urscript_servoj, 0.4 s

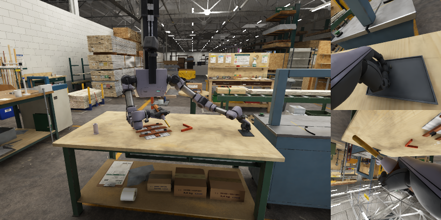R joints 28 -4 77 -90 95 -47, 520 26 1058, 19 80 56, -45 58 -68, 0, tips 35 62 104, 21 37 69, 5 36 69, -11 31 65, -25 29 62. L joints 22 47 46 14 -62 79, 416 787 760, 16 -7 -98, 11 -99 9, 0, tips 15 -41 107, 21 -53 109, 5 -44 65, -12 -42 58, -27 -39 53. Torso joints 388. Base. Camera 1719 -316 1384, -93 25 -26, 26 97 0
servoj([0.4810, -0.0759, 1.3380, -1.5738, 1.6555, -0.8252]) # right
rq_move(255) # right
set_thumb([0.035, 0.062, 0.104]) # right
set_index([0.021, 0.037, 0.069]) # right
set_middle([0.005, 0.036, 0.069]) # right
set_ring([-0.011, 0.031, 0.065]) # right
set_little([-0.025, 0.029, 0.062]) # right
servoj([0.3908, 0.8122, 0.7987, 0.2375, -1.0835, 1.3752]) # left
rq_move(255) # left
set_thumb([0.015, -0.041, 0.107]) # left
set_index([0.021, -0.053, 0.109]) # left
set_middle([0.005, -0.044, 0.065]) # left
set_ring([-0.012, -0.042, 0.058]) # left
set_little([-0.027, -0.039, 0.053]) # left
set_torso([0.388])
set_base([0.000, 0.000, 0.0000])

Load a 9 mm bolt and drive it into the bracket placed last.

servoj([0.4837, -0.0760, 1.3399, -1.5783, 1.6565, -0.8185]) # right
set_thumb([0.034, 0.065, 0.102]) # right
set_index([0.022, 0.047, 0.058]) # right
set_middle([0.005, 0.046, 0.058]) # right
set_ring([-0.012, 0.042, 0.052]) # right
set_little([-0.027, 0.039, 0.044]) # right
servoj([0.3769, 0.8268, 0.8349, 0.2531, -1.1103, 1.3796]) # left
set_thumb([0.017, -0.043, 0.107]) # left
set_index([0.021, -0.050, 0.107]) # left
set_middle([0.005, -0.044, 0.068]) # left
set_ring([-0.012, -0.041, 0.061]) # left
set_little([-0.028, -0.039, 0.054]) # left
